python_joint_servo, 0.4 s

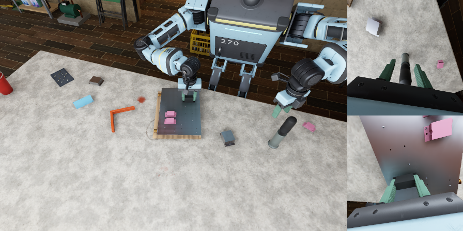R joints 94 43 -71 120 74 -100 55, 428 -177 66, 0 0 -100, 31 -95 0, 46. L joints 150 44 -118 106 -71 79 100, 498 232 203, 0 0 -100, -71 71 0, 51. Torso joints 368. Base. Camera 1098 9 857, -55 -23 -81, -34 94 -3
right.servo_j([1.635, 0.754, -1.245, 2.102, 1.288, -1.739, 0.959])
right.gripper.move(0.046)
left.servo_j([2.626, 0.768, -2.055, 1.850, -1.231, 1.383, 1.743])
left.gripper.move(0.051)
torso.move(0.368)
base.move(0.000, 0.000, 0.000)

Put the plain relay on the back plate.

right.servo_j([1.630, 0.759, -1.246, 2.107, 1.284, -1.736, 0.959])
right.gripper.move(0.036)
